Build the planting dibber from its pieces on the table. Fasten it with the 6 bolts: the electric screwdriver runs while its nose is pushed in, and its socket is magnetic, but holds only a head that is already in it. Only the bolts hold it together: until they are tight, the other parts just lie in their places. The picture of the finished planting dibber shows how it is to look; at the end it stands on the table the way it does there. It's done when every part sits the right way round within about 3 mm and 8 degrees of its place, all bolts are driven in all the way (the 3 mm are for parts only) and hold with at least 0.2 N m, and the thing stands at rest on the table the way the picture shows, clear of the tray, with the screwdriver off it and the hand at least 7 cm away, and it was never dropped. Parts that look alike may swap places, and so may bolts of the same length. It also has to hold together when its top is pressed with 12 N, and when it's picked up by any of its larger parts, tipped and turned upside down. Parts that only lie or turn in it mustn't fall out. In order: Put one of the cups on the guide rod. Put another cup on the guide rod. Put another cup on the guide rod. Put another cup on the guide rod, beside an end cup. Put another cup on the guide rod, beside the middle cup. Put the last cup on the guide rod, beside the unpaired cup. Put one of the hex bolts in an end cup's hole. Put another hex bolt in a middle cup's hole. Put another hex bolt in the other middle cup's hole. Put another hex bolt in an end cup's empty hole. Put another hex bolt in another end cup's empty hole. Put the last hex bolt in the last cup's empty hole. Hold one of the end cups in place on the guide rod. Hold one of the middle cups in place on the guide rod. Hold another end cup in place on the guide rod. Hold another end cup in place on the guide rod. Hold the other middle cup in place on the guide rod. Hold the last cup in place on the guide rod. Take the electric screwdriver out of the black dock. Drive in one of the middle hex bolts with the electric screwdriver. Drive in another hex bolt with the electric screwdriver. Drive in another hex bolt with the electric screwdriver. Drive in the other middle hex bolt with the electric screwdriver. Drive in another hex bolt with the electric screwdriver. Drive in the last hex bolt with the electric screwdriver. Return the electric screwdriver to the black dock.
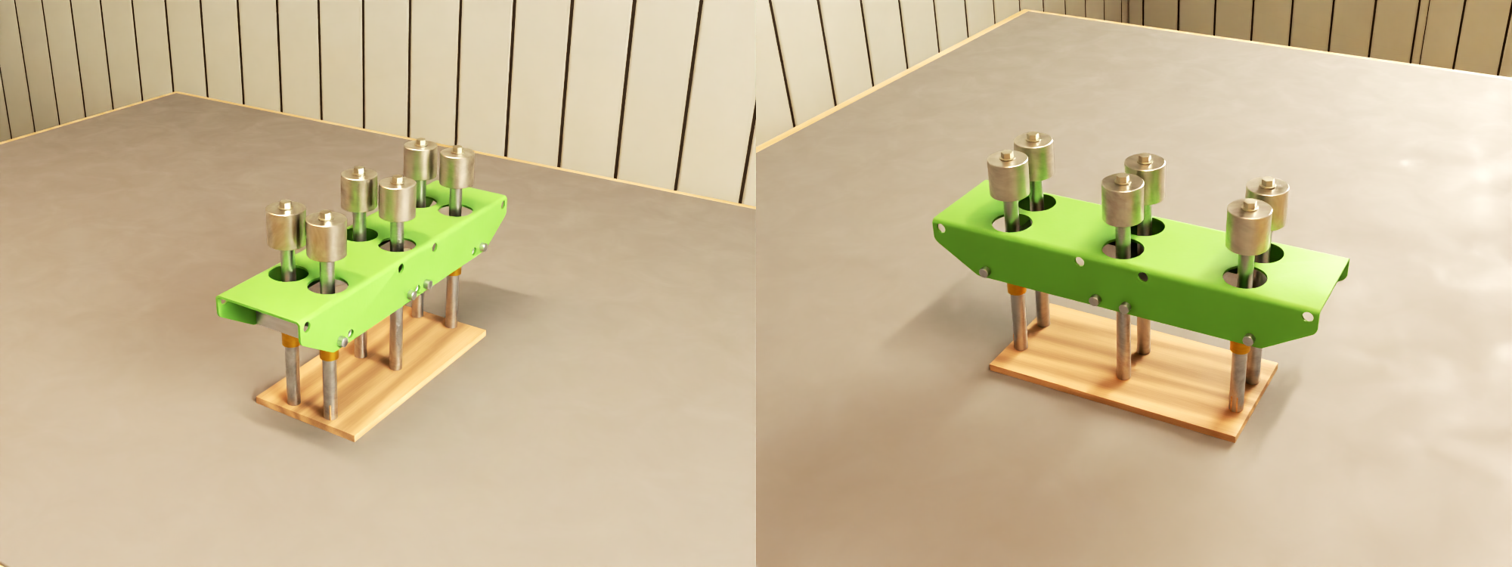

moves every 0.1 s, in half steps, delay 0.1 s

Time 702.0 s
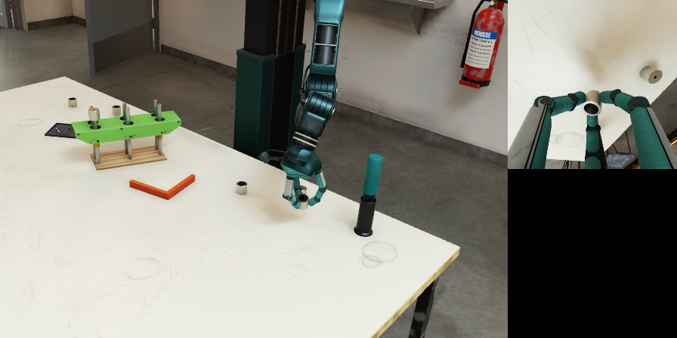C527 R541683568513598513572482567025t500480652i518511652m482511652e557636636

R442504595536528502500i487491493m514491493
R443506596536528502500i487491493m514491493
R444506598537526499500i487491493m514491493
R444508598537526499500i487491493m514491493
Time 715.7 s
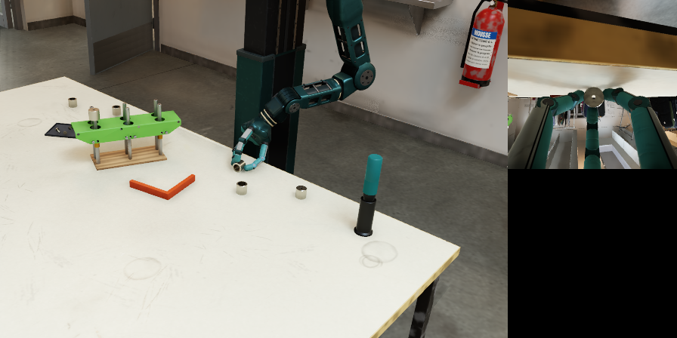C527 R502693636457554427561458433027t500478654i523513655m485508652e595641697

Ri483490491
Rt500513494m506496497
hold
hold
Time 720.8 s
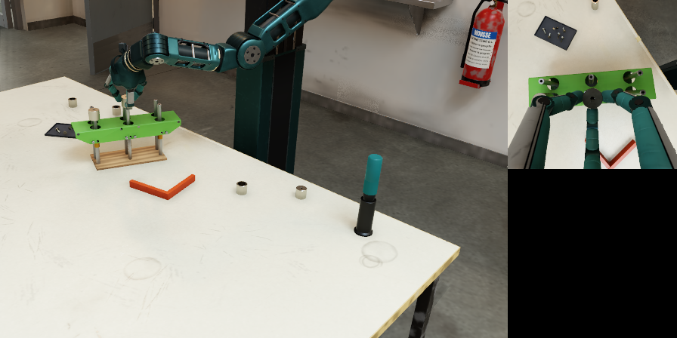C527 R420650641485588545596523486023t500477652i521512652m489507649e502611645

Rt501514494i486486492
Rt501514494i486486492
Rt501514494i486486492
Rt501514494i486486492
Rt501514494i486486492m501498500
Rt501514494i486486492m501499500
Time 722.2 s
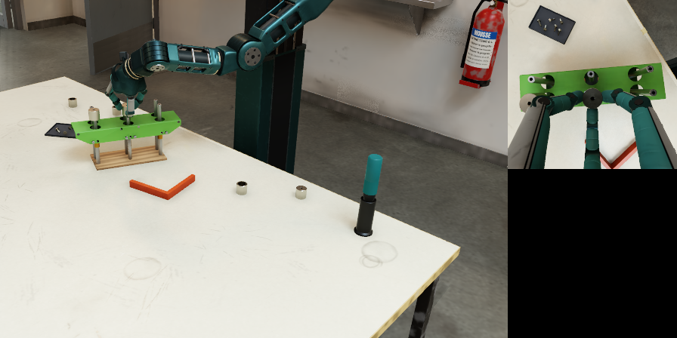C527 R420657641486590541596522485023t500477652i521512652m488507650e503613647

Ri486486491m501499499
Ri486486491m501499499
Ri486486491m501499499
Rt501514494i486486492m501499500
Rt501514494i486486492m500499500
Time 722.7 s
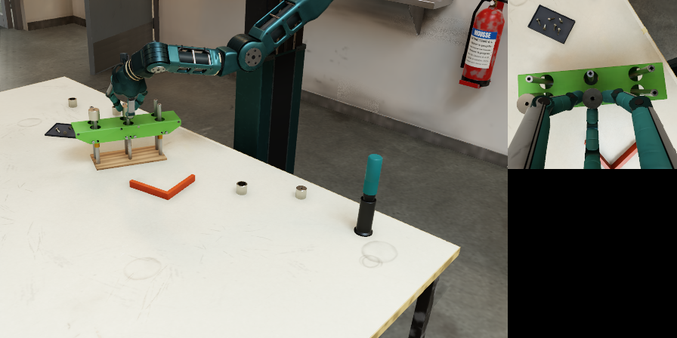C527 R420658641485590541596522485023t500477652i521512652m488507650e503613647

Rt501514494i486486492m500499500
Rt501514494i486486492m501499500
Rt501514494i486486492
Rt501514494i486486492
Rt501514494i486486492
Rt501514494i486486492m501499499
Rt501513494i487489493m501499499
Rt500506498i494494497m500499500
Rt500499500i500500501
Rt500499500i501500500m499501500
Rt500498500i501501500m498501500
Ri502501499m497502500
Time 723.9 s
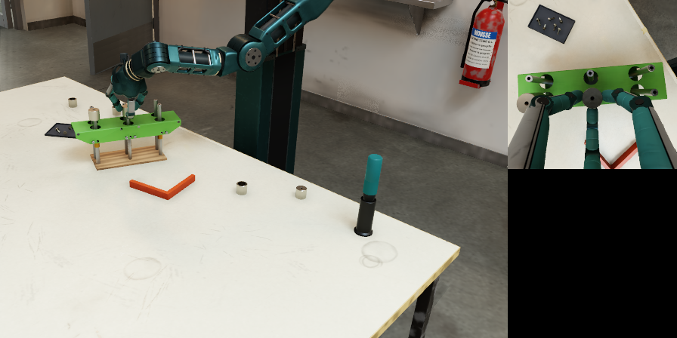C527 R420658641486590541596522485026t500475652i522513653m488507650e503613647

Rt500497500i503502500m496502501
Rt500493500i506503500m489507502
Ri504503500m489507502
Rt500497500i502501500m490506502
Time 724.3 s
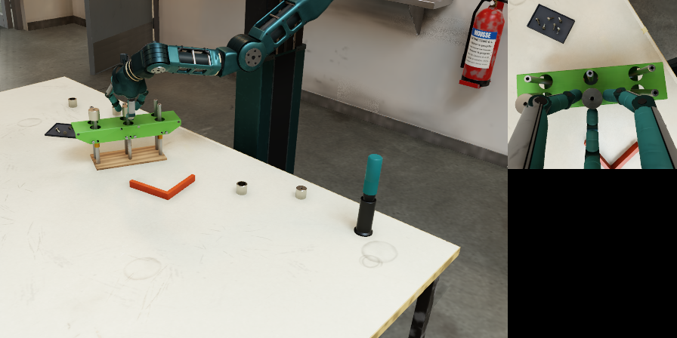C527 R420658641486590541596522485034t500471652i525514652m483510651e503613647

hold
Rt500501500
hold
hold
R500500500
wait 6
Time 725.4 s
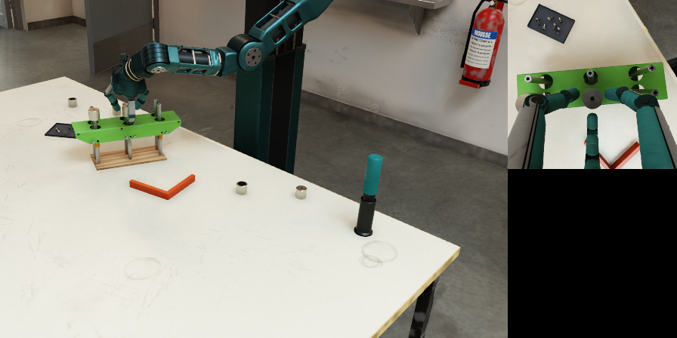C527 R420658641486590541596522485045t500468652i527516652m474515652e503613647

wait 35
R500494500
R501480497
R505468492t500498500i502501500m498501500
R510464489
R523470484496496500500m498501500
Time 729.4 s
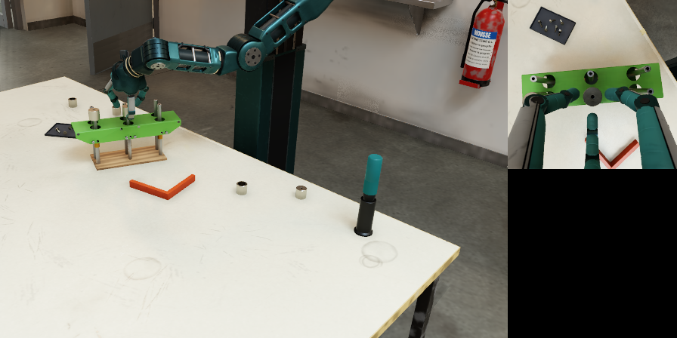C527 R420654640486590541596522485046t500468652i527516652m473515652e503613646

R548486474490492499500
R572502469486486496500
R586510465483484494500
R594516463480482493500
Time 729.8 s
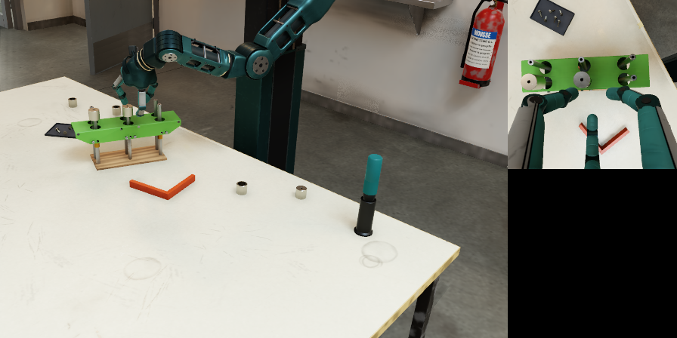C527 R430651635484593534597521490050t500466652i529517652m472516652e510621647

R596522462480482493500
R596530462481482495500
R593532461481484495500
R593534461480484493500
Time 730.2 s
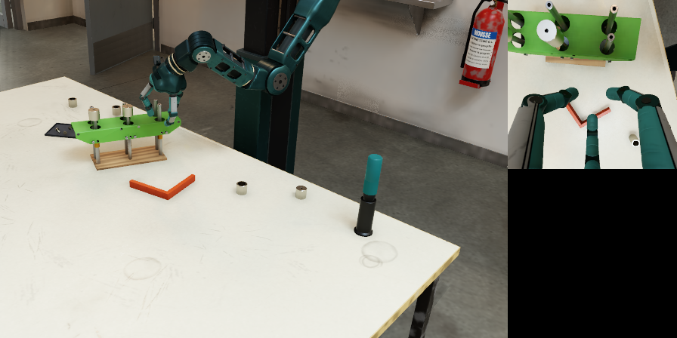C527 R450655626483597518599517501050t500466652i529517652m471516652e524633651

R591532461480482493500
R591534461480482493500
R592538460481484495500
R590542459481484495500
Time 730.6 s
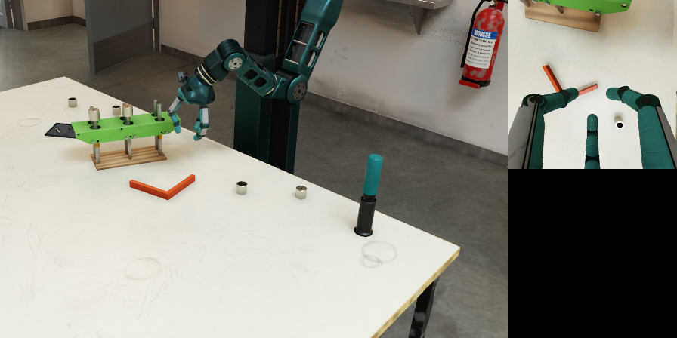C527 R470663617486599502598514511050t500466652i529517652m471516652e538641657

R588546460483482494500
R584548462482482492500
R583552467481484495500
R576554471482486497500
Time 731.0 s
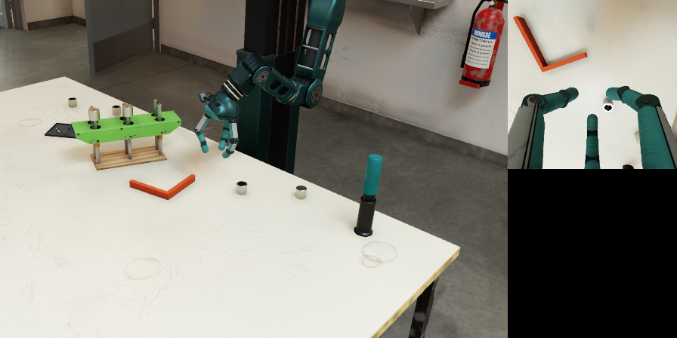C527 R489672608490599487597513522050t500466652i529517652m471516652e550646665

R563554477486488496500
R545550483491492496500
R526540489494496497500
R512528493496498498500
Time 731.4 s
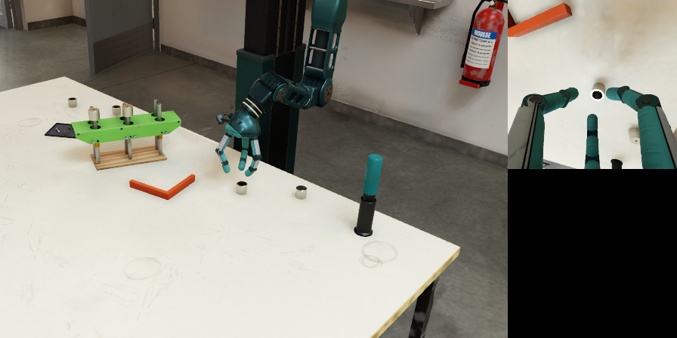C527 R503683603494597476595513529050t500466652i529517652m471516652e559648674

R505514497497498499500
hold
hold
hold
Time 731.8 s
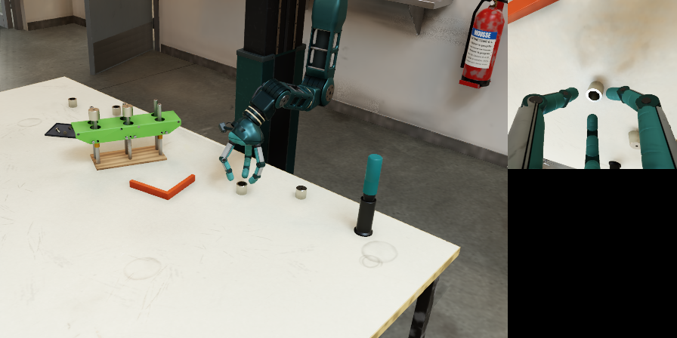C527 R504687602495597474595513530050t500466652i529517652m471516652e560648675

hold
hold
hold
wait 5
R498510501
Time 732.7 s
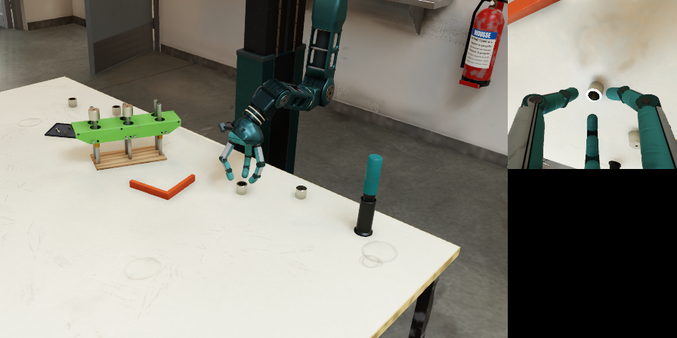C527 R504687602495597474595513530050t500466652i529517652m471516652e560648675

R497528499
R499536498
R499532498
R502522499
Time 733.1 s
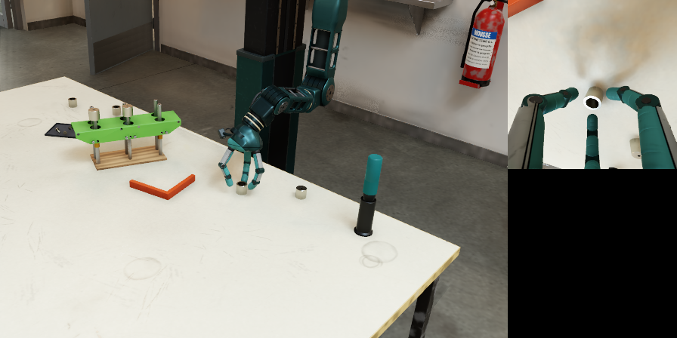C527 R504693602495597475595513530050t500466652i529517652m471516652e560648676

hold
R500502500
Ri500500501
Rt500505500i496498501m505497500
Rt500511500i491495501m510494500
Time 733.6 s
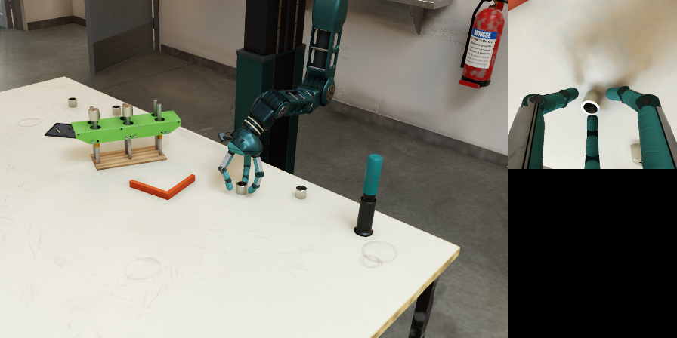C527 R504695602495597474595513530050t500466652i529517652m471516652e560649676

Rt500512500i490494500m510494500
Rt500512500i489494500m511494500
Rt500503499i495497498m504498498
Rt500505497i492495495m509495495
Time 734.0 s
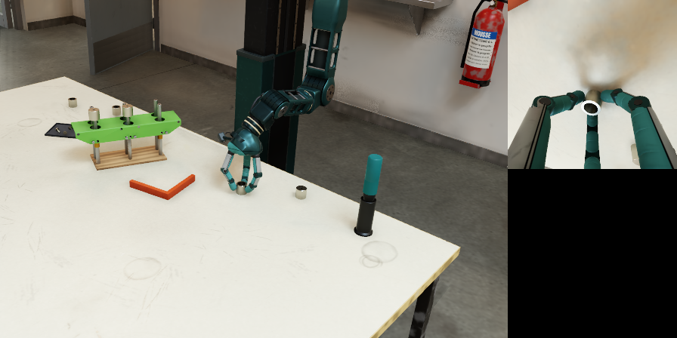C527 R504695602495597474595513530028t500478653i520512653m480511653e560649676

Rt500510494i486492491m515492491
Rt500512494i484491491m516491491
Ri485492493m515491493
hold
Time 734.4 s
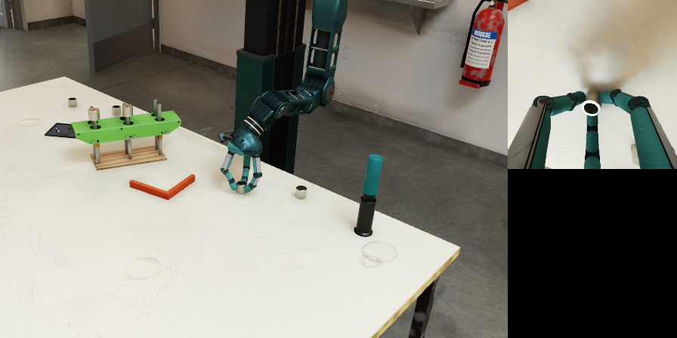C527 R504695602495597474595513530025t500479651i518511651m482510651e560649676

hold
hold
Rm515491492
hold
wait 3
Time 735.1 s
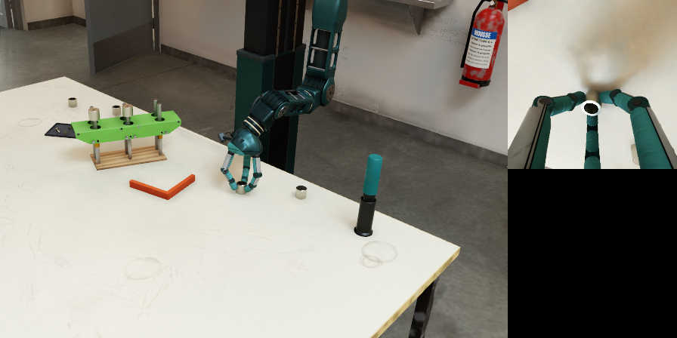C527 R504695602495597474595513530025t500479651i518511652m482510652e560649676

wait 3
Rm514491492
Rm514491492
Rm514491492
hold
hold
R500498500502500499500m514491493
R503486501504500500500i486491493m514491493
R504472502506500499500i486491493m514491493
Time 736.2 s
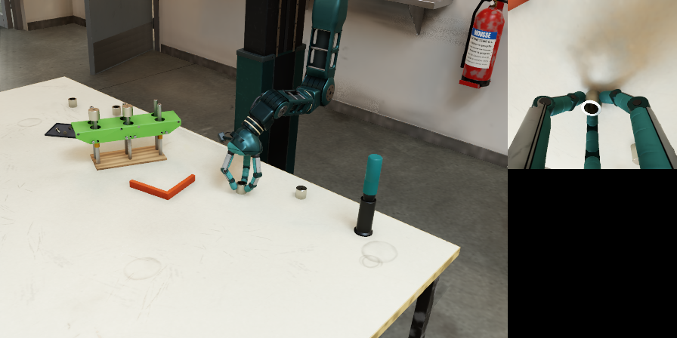C527 R504694602495597475595512530025t500479651i518511652m482510652e560649676

R507468512517500497500m514491492
R509474520531500493500m514491492
R510482524540500493500m514491492
R511490526543500491500i486491493m514491493
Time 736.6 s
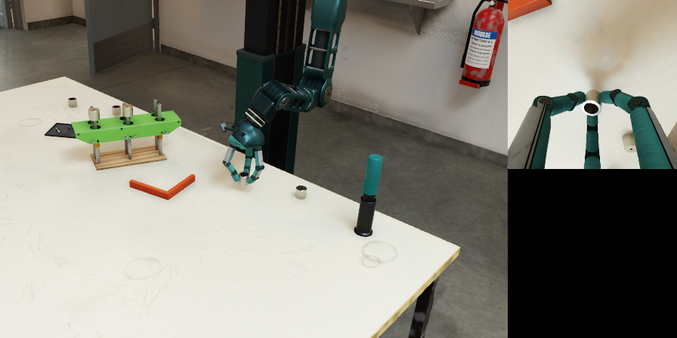C527 R506689605498600491595505531025t500479651i518511652m482510652e558648672

R511494526545500490500i486491493m514491493
R510496524545500490500i486491493m514491493
R512498525545500490500i486491492m514491492
R514500527546500491500i486491492m514491492
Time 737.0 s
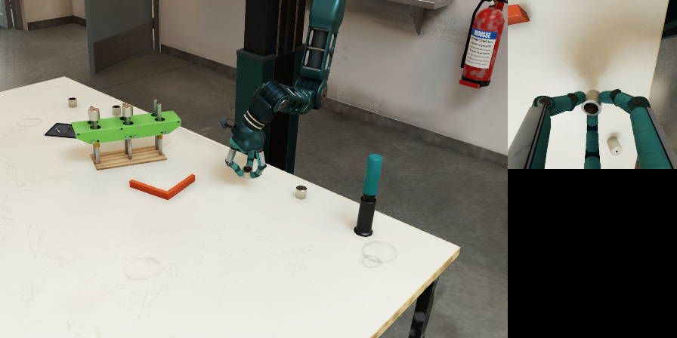C527 R508688612505597523595488530025t500479651i518511652m482510652e553646661

R514502527546500491500i486491493m514490493
R514504527545500490500i486491493m514490493
R514506527543500491500i486491493m514490493
R512510525542500492500i486491493m514490492
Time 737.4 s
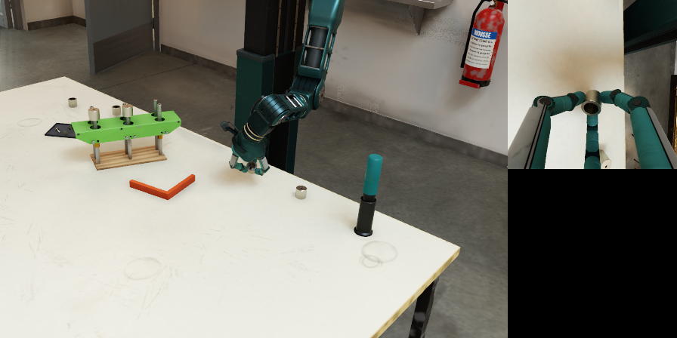C527 R511688619511583554593472523025t500479651i518511652m482510652e550643652

R513512522539500491500i486491493m514490492
R511512519533500492500i486491493m514490492
R507514512523498496500i486491493m514490492
R505516509515500498500i486491493m514490492
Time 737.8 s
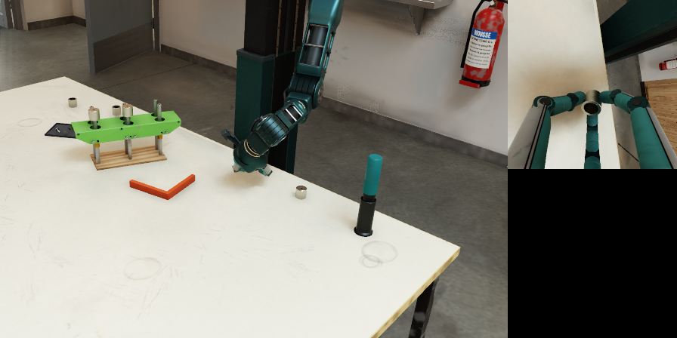C527 R514690624515565574591462514025t500479651i518511652m482510652e548639644

R503512505506500499500i487491493m514490493
Ri487491493m514490493
Ri487491493m514490493
Ri487491493m514490492
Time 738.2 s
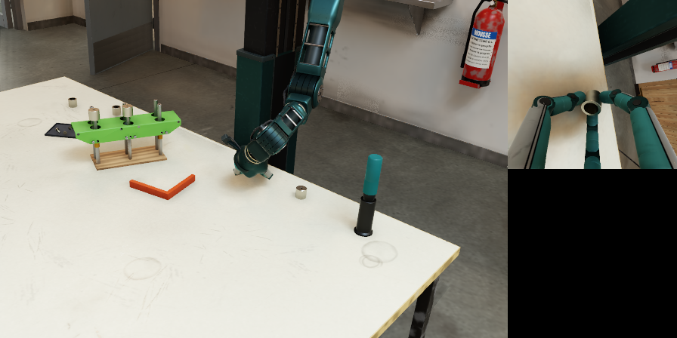C527 R515692625516562577591460513025t500479651i518511652m482510652e547638642

Ri487491493m514490492
Ri487491493m514490492
Ri487490493m514490492
Ri487490493m514490492
Ri487490493m514490492
Ri487490493m514490492
R500500500i487490493m514490492
R500504500i487490493m514490492
R500508500i487490493m514490492
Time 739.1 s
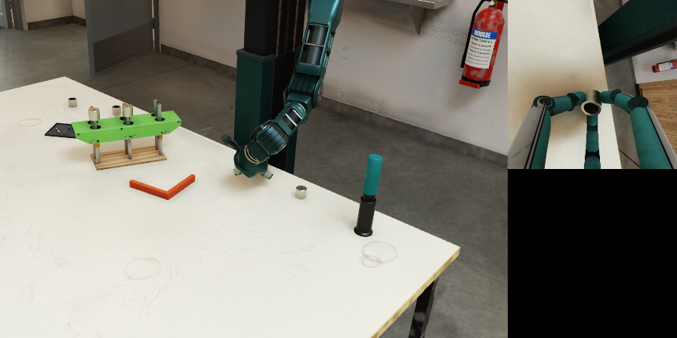C527 R514692625516562577591460513025t500479651i518511652m482510652e547638642

R500508500i487490493m514489492
R499508498t500510496i488491494m512490493
R499506498t500504498i494496497m506496497
R500502500t500499500i501500500m500500501
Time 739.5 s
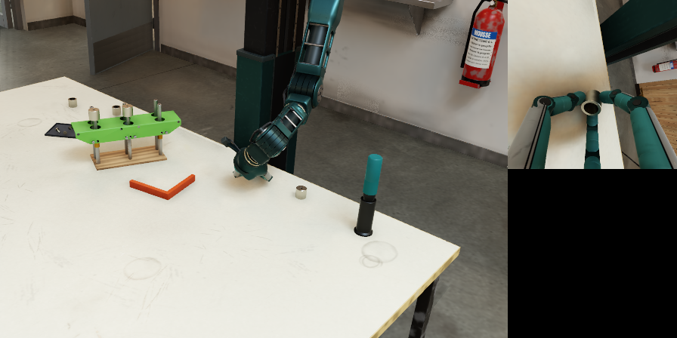C527 R514694625516562577591460513025t500479651i518511652m482510652e547638642

Rm499500500
hold
Rm500500499
Rt500498500i502501500m499501500
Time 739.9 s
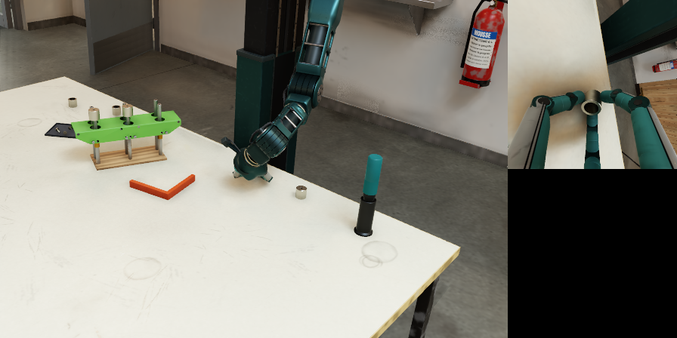C527 R514694625516562577591460513029t500477652i520511652m480511652e547638642

Rm498501500
R501498502t500498500
hold
hold
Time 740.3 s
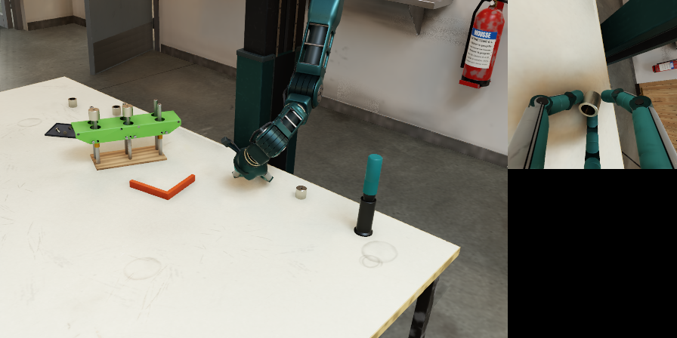C527 R514694625516562577591460513033t500475652i521512652m478512652e547638642

R500500500t500499500i501501500
hold
hold
hold
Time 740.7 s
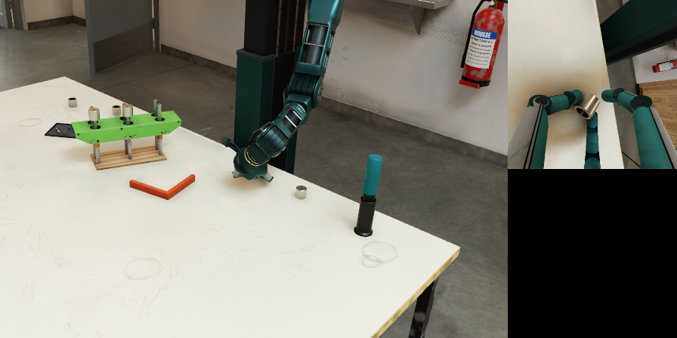C527 R514694625516562577591460513035t500473652i522513652m478513652e547638642

R500498500t500497500i503502500m496502500
Rt500496500m495503500
Rt500496500i503502500
Rt500499500m498501500
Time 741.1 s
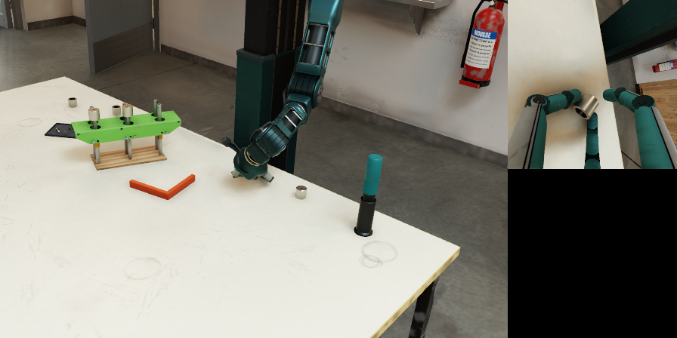C527 R514694625516562577591460513042t500470652i525514652m475515652e547638642

R501498502t500498500i503502500m498501500
R500498500
hold
hold
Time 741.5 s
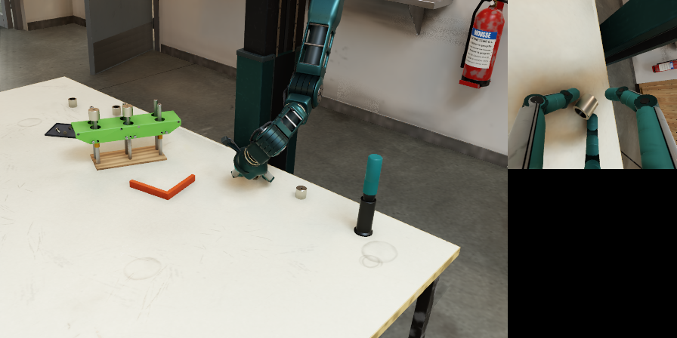C527 R514693625516562577591460513047t500468652i528516652m472516652e547638642

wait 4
R500498500
R500484500
R499468503t500497500i502501500m498501500
R499460503492504502500t500492500i507504500m493504500
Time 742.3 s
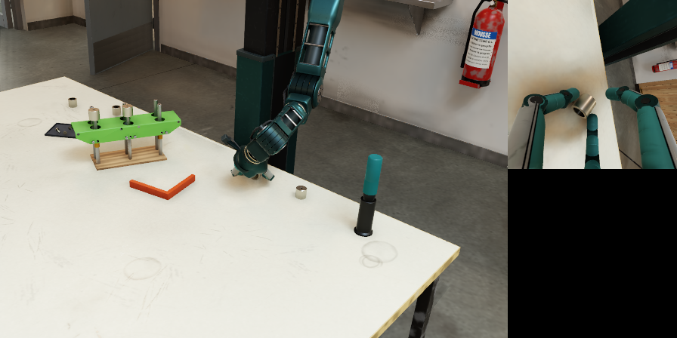C527 R514691625516562577591461513048t500468652i528516652m472516653e547638642

R501462502483510503500
R499468503468518505500
R499478505457524507500
R500484507451528508500
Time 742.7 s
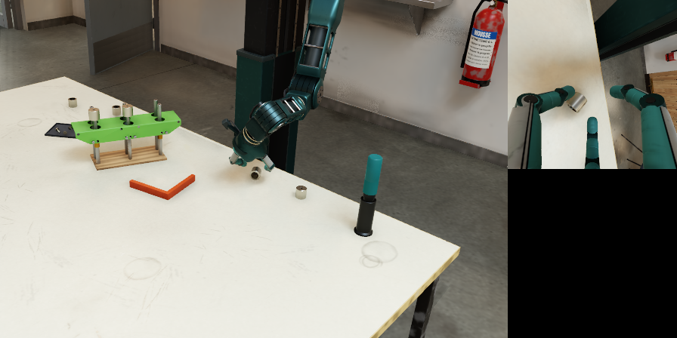C527 R514684625520575563593466511063t500460652i535520652m466520653e548641648

R500488507448530507500
R500490507448532507500
R500492507450532506500
R501494506452532505500
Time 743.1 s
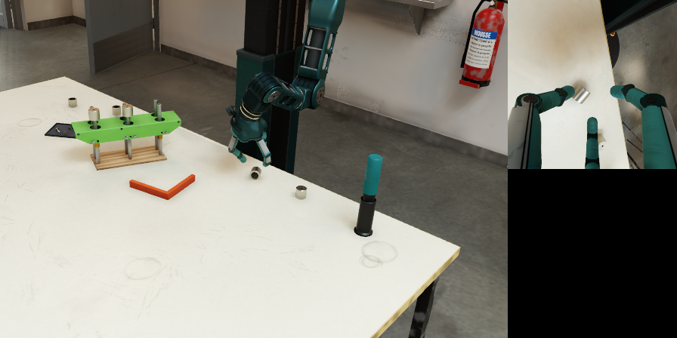C527 R514682625525593525596474501064t500460652i535520652m465520653e551645661

R501496506452534505500
R501500506452536505500
R501500506453536507500
R501502506452536505500
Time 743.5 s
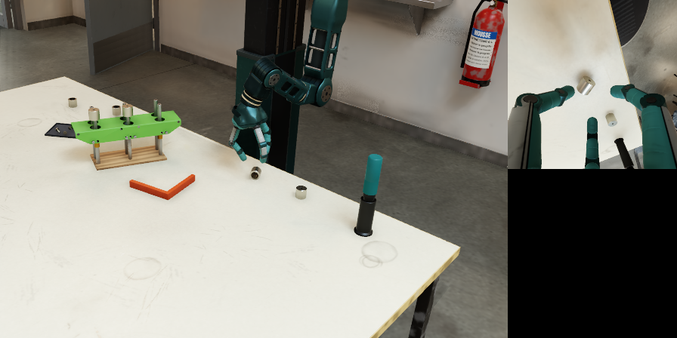C527 R514682625523596484596475485064t500460652i535520652m465520653e558648674

R501502506452536505500
R503504505452536505500
R503506505452536505500
R504508507452536505500
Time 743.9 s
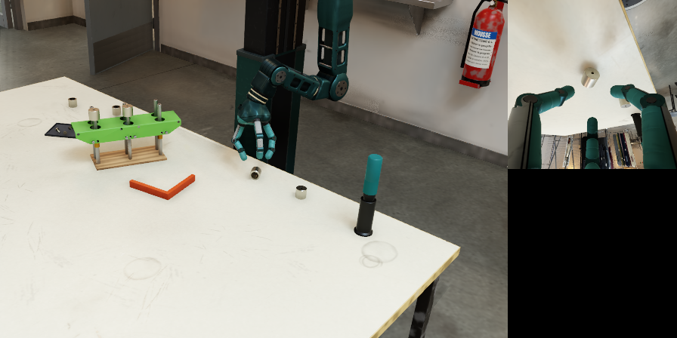C527 R514682625510584446590470470064t500460652i535520652m465520653e572648688

R503510505454536504500
R503512505458532504500
R503512505464528505500
R501514502474520504500
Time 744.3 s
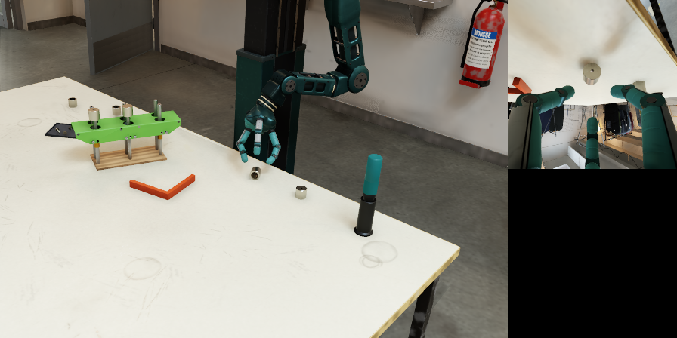C527 R515683625491562422583461460064t500460652i535520652m465520653e589643696

R500516500483512503500
R500510500491506501500
hold
hold
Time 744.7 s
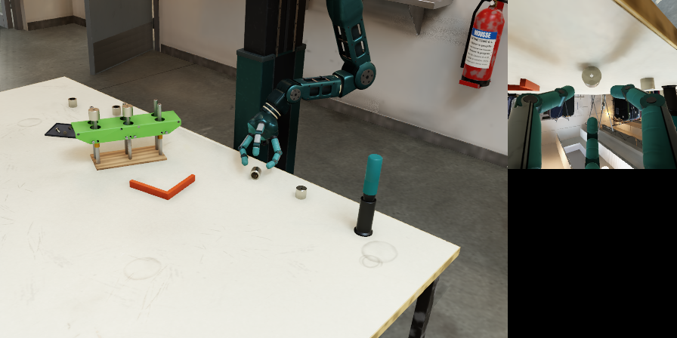C527 R514685625484553417580457457064t500460652i535520652m465520653e595641698

hold
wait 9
R500506500t500504500i496498500m504498500
R497518499501500502500
R497528499t500504500i496498500m504497500
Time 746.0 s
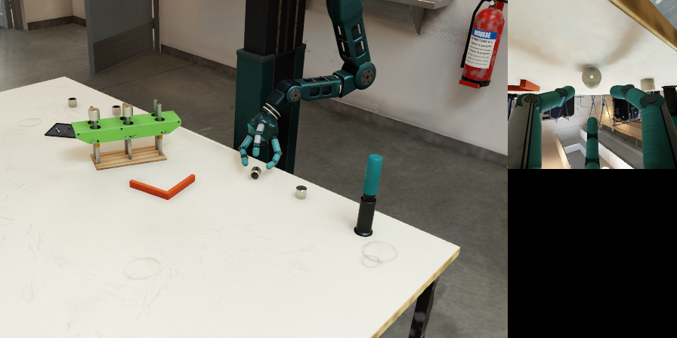C527 R514686625484553417580457457060t500462652i534519652m467519653e595641698

R500528500t500501500
R502524499t500505499i493496498m507496498
R502522499t500510498i487493496m513492496
R500516500t500514496i483490494m517490493
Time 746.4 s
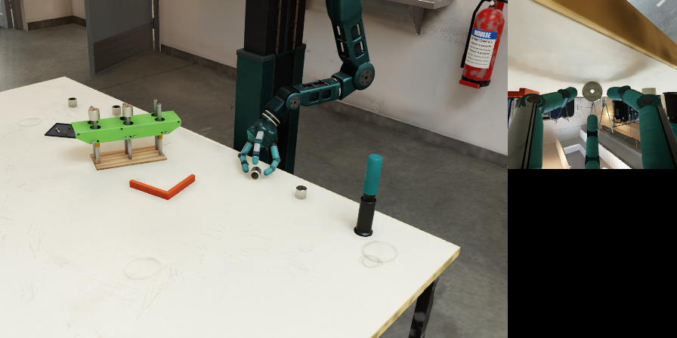C527 R514692625484553417580458457049t500466652i528516651m472516652e594641698

R500508500t500497502i504502502m496502502
Rt500493502
Rt500491502i512507504m488507504
Rt500503500i498499501m503498501
